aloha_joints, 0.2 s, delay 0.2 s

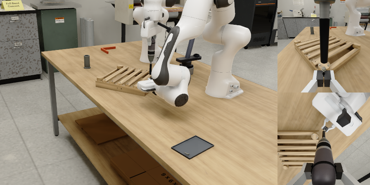R joints 45 38 19 69 -11 75 -63, 459 258 313, 0 1 -100, 82 57 0, 35. L joints -23 33 7 133 67 92 15, 460 272 119, -9 -100 0, -100 9 0, 2. Camera 1286 1488 658, -49 -79 -38, -86 52 3
[-0.410, 0.572, 0.114, 2.323, 1.165, 1.610, 0.256, 0.02, 0.778, 0.655, 0.325, 1.200, -0.194, 1.308, -1.092, 0.43]

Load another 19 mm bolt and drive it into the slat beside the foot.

[-0.410, 0.569, 0.114, 2.325, 1.166, 1.611, 0.257, 0.00, 0.784, 0.671, 0.323, 1.189, -0.199, 1.302, -1.090, 0.00]
